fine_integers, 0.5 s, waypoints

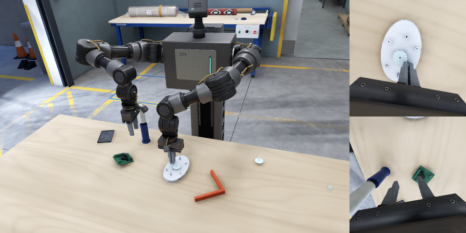R 450 -232 152, 0 0 -100, 99 11 0, 48. L 495 -23 43, 0 0 -100, -5 -100 0, 3. Base. Camera 1369 365 865, -79 -32 -52, -33 94 -7
44984,-23156,15173,20946,23379,18,4811,49516,-2291,4279,31377,-756,5,274,0,0,0

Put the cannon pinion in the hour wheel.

45003,-23146,15165,20947,23379,13,4811,49529,-2261,4403,31398,-744,-10,2375,0,0,-6
